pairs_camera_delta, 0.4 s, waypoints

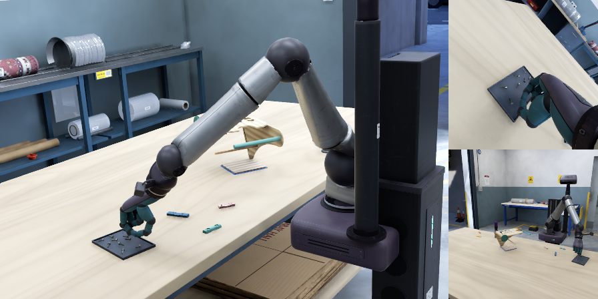R -215 220 1426, 7 96 28, -89 -7 45, 0, tips 18 40 106, 19 52 108, 7 45 62, -10 43 56, -22 42 51. Base. Camera 622, -6 -96 -28

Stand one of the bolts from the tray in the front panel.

position x=+1 y=-4 z=+2 thumb thumb_x=+2 thumb_y=+15 thumb_z=-10 index index_x=+3 index_y=-15 index_z=-11 middle middle_x=+0 middle_y=+0 middle_z=+1 ring ring_x=+0 ring_y=+0 ring_z=+0 little little_x=+1 little_y=-1 little_z=+1 | base forward=+0 left=+0 turn_left=+0.0
